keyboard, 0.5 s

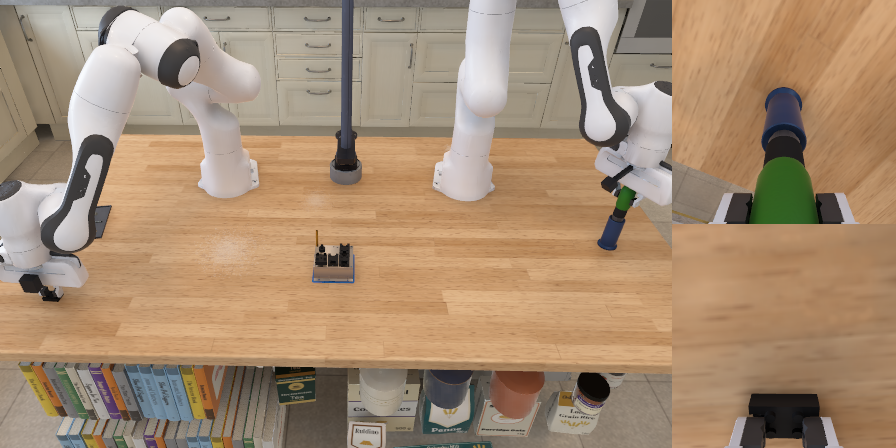R -669 871 884, 0 100 0, 99 0 -10, 20. L 716 739 1076, 0 100 1, -48 -1 88, 35. Camera 894, 0 61 79, 100 0 0

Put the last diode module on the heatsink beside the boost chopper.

R> d2 r9 x10 L> x35
